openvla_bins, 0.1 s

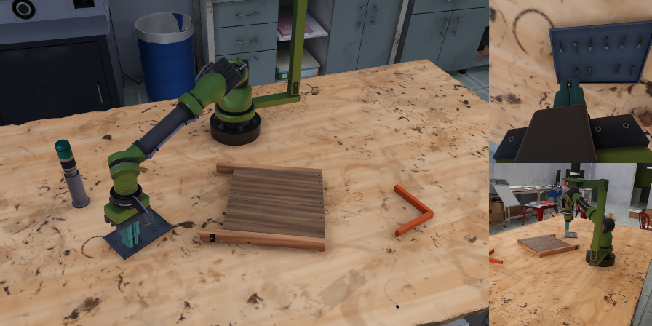R -276 184 1056, -9 82 57, 61 -41 68, 6. Camera 857, 0 -77 -64

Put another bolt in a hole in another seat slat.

139 125 128 130 110 114 0
